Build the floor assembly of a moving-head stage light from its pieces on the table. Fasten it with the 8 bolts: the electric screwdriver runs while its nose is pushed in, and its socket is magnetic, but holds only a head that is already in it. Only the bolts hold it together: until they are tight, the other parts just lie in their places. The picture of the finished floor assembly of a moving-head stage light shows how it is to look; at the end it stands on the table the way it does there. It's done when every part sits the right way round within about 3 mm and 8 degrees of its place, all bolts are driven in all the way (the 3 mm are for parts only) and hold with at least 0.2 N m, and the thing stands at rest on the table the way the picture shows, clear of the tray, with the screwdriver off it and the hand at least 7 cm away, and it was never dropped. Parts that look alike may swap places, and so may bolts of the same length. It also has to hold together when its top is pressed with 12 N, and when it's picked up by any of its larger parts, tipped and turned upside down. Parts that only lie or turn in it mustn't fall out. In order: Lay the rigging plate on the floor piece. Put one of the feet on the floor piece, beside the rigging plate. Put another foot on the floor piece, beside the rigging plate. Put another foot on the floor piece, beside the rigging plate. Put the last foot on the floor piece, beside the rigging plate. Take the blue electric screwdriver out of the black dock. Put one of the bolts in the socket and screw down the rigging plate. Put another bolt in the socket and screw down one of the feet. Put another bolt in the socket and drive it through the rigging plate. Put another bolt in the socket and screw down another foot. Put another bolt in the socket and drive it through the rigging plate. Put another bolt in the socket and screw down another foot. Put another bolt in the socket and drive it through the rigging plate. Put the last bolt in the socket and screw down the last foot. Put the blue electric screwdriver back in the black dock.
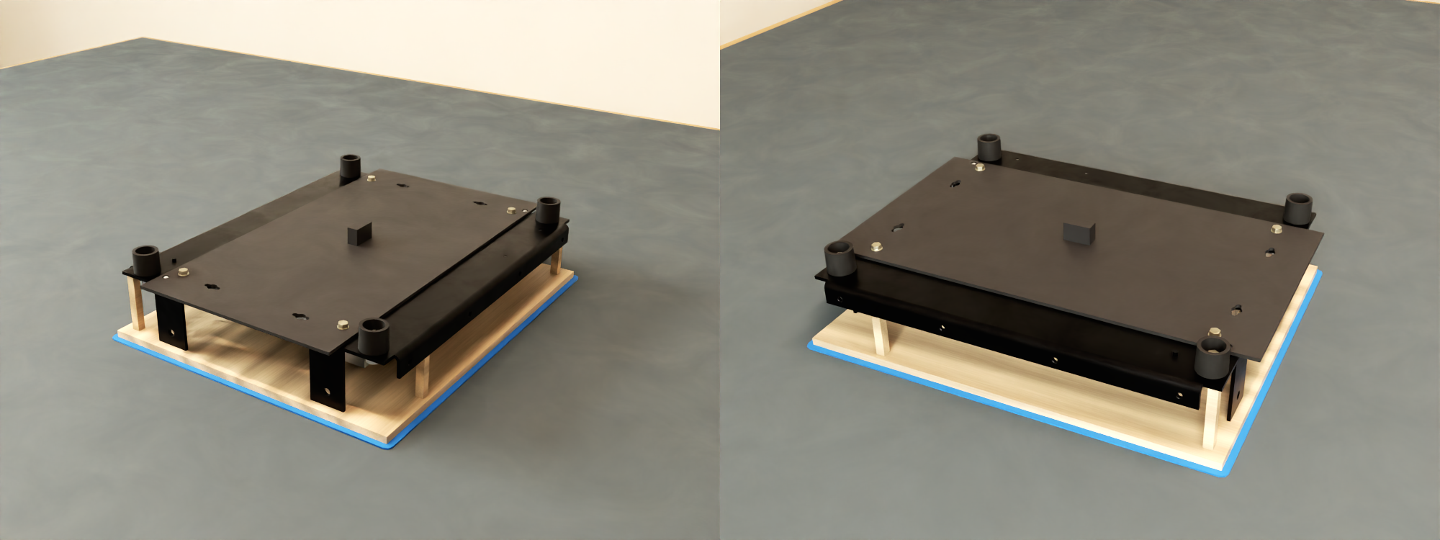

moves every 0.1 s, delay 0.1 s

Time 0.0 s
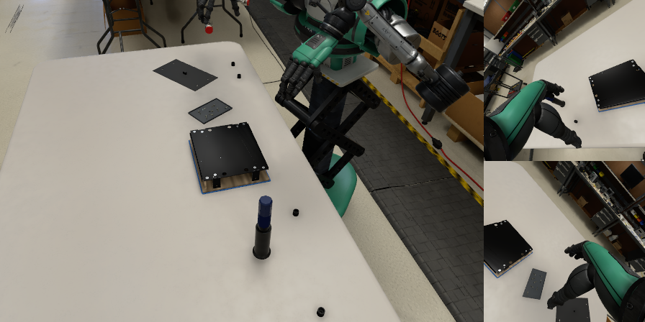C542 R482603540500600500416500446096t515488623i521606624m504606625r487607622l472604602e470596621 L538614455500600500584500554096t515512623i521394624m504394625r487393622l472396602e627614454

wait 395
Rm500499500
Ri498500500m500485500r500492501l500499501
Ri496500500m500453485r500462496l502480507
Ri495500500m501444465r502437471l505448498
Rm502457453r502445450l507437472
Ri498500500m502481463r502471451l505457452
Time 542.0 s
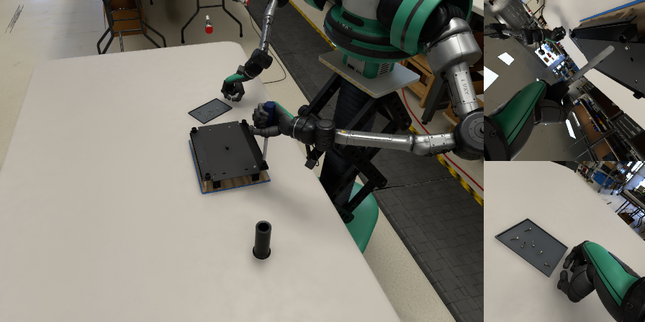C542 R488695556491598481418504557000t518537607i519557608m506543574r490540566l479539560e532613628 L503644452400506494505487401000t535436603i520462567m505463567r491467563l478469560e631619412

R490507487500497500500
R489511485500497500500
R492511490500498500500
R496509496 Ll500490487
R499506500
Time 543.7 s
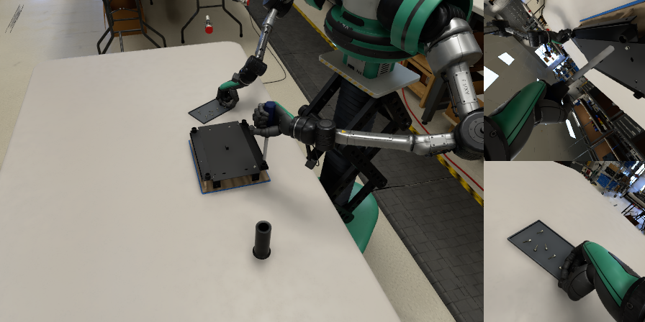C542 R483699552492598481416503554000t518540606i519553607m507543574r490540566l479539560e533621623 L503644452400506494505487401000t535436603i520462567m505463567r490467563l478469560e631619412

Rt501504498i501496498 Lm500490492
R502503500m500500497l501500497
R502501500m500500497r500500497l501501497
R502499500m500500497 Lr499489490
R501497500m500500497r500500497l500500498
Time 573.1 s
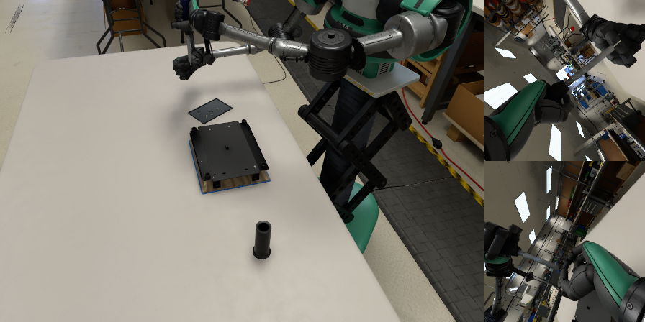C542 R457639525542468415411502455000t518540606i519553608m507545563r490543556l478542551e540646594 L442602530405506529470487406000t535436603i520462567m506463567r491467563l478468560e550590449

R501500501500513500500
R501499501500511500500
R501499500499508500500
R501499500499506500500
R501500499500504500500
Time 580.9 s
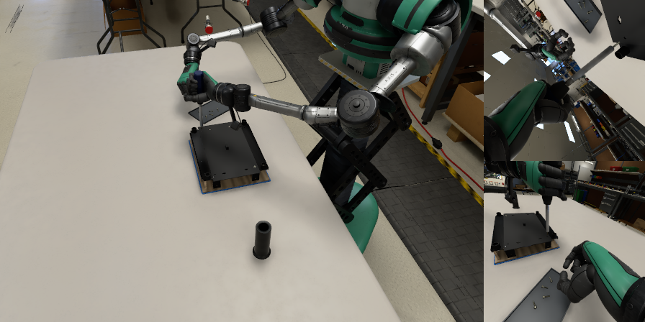C542 R460683539532591473455489411000t518536606i518558608m506543573r490541566l479539560e528633607 L451646495400507494505487401000t535436603i520462567m505463567r491467563l478469560e571621434

R506526505515492514500
R505523504511494511500
R502518502506497506500
R501513501503499503500
R500506500
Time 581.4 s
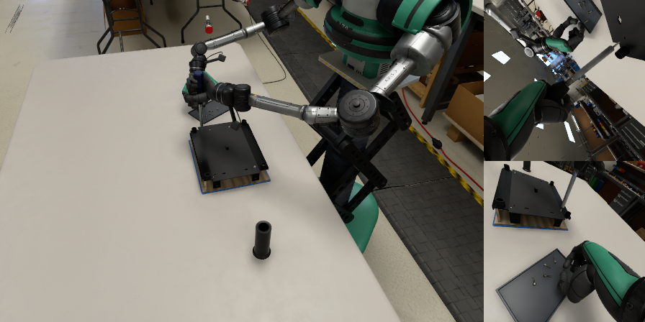C542 R461694541518598491465498406000t518536606i518558608m506543574r490541566l479539560e530634608 L451646495400507494505487401000t535436603i520462567m505463567r491467563l478469560e571621434

R501502500500500500500
hold
R500499500
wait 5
Li501493492
hold
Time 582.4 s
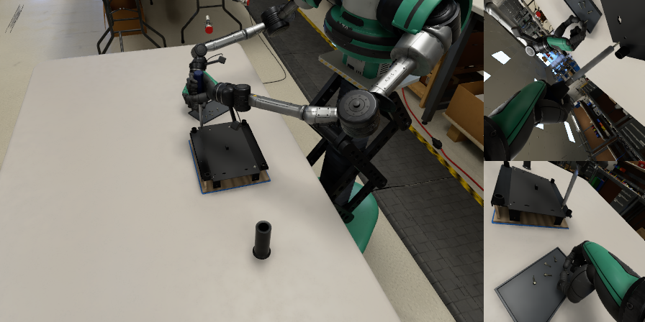C542 R461695541518598491465498406000t518536606i518558608m506543574r490541566l479539560e530634608 L451646495400507494505487401000t535436603i520462567m505463567r491467563l478469560e571621434

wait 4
Lr499489491
hold
Ll500490487
Lm500491491
hold
hold
hold
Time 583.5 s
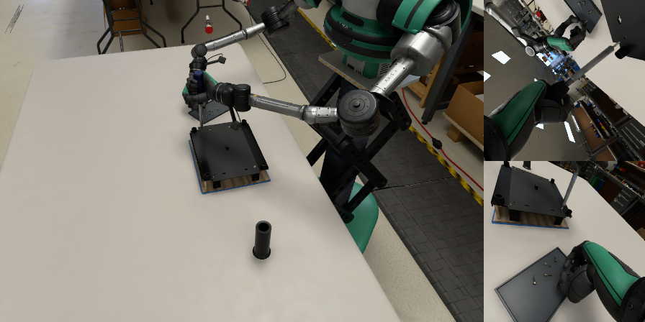C542 R461695541518598491465498406000t518536606i518558608m506543574r490541566l479539560e530634608 L451646495400507494505487401000t535436603i520462567m506463567r491467563l478468560e571621434

Li501493491
hold
hold
hold
Ll499490488
Lr499490490
hold
Lm500491492
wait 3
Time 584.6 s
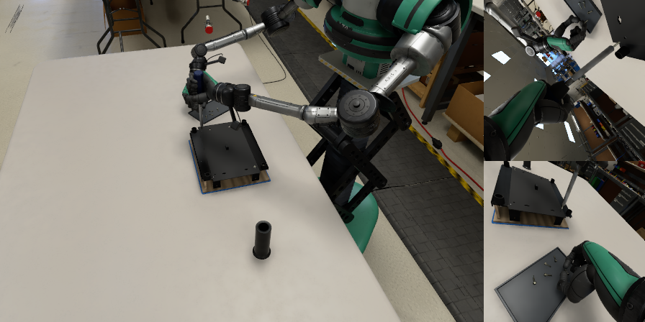C542 R461695541518598491465498406000t518536606i518558608m506543574r490541566l479539560e530634608 L451646495400507494505487401000t535436603i520462567m506463567r491467563l478468560e571621434

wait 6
Ll500490487
hold
hold
Lr498490490
Ll499490487
hold
hold
hold
hold
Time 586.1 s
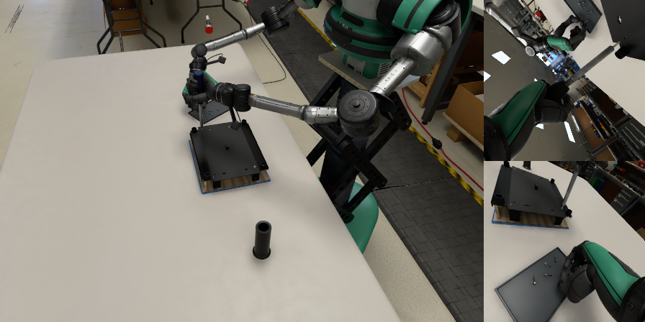C542 R461695541518598491465498406000t518536606i518558608m506543574r490541566l479539560e530634608 L451646495400507494505487401000t535436603i520462567m506463567r490467563l478468560e571621434

Li500493492
Lr499489491
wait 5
Li501493491m499491492
L502501498
L503502497
L502503498
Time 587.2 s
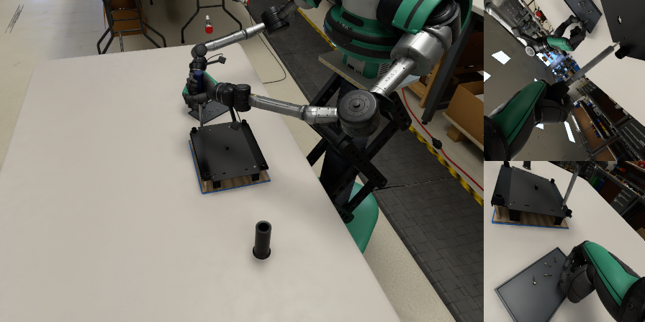C542 R461695541518598491465498406000t518536606i518558608m506543574r490541566l479539560e530634608 L451647495400507494505487401000t535436603i520462567m505463567r491467563l478468560e572621434

L501503500r499490490
L501503500
L500502500
L499502501
L499502502m500491492
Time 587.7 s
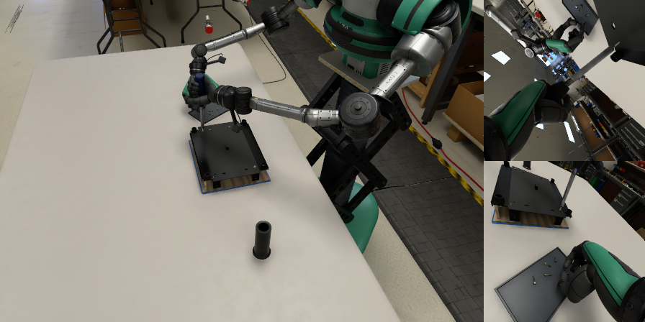C542 R461695541518598491465498406000t518536606i518558608m506543574r490541566l479539560e530634608 L451648495400507494505487401000t535436603i520462567m505463567r491467563l478468560e573623435

L498502501
hold
L499502500
hold
L500499499
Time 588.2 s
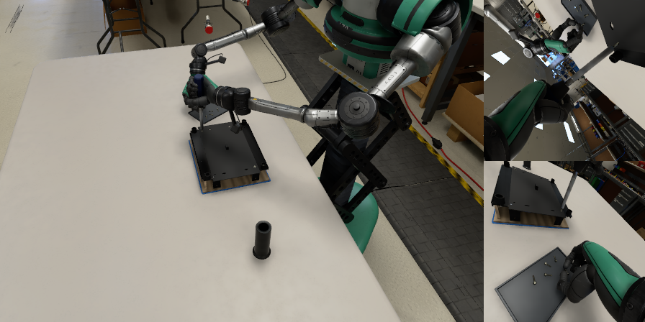C542 R461695541518598491465498406000t518536606i518558608m506543574r490541566l479539560e530634608 L450649495400507494505487401000t535436603i520462567m505463567r491467563l478468560e572623436

L501498497
L502498497m500491491
L503499499
L501500502
L499500503
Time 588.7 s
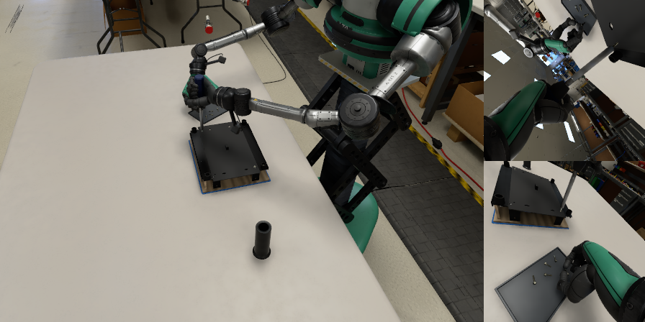C542 R461695541518598491465498406000t518536606i518558608m506543574r490541566l479539560e530634608 L451649495400507494506488401000t535436603i520462567m505463567r491467563l478468560e573624436

L498499502
L498499500
L500500499
L501501499
L501500499
